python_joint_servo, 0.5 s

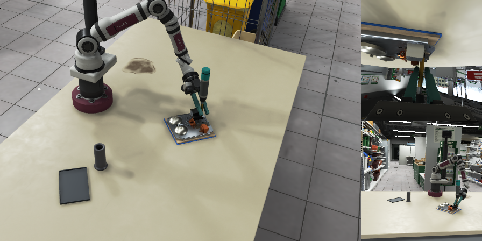R joints -33 56 104 -109 68 138, 480 68 821, 63 -60 -50, 69 72 1, 16. Camera 786 -1160 1820, -24 73 -64, 93 36 7
arm.servo_j([-0.580, 0.975, 1.808, -1.906, 1.179, 2.410])
arm.gripper.move(0.016)

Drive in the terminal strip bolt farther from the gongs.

arm.servo_j([-0.588, 1.098, 1.465, -1.578, 1.432, 2.119])
